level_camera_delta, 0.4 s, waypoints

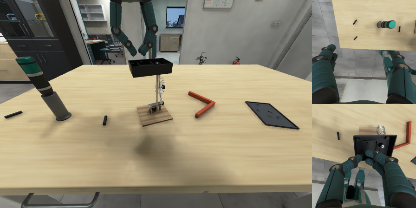R -46 36 295, 5 100 2, 93 -5 37, 6, tips 0 -13 146, 12 11 146, -12 10 147. L -475 -100 229, 0 100 0, 100 0 0, 126, tips 0 75 145, 12 -74 147, -12 -74 147. Base. Head 0 35. Camera 271, 0 57 82, 100 0 0

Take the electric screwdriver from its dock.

R507486484500500500499t500500500i500501500m500500500 L500500500t500500500i500500500 B500500500
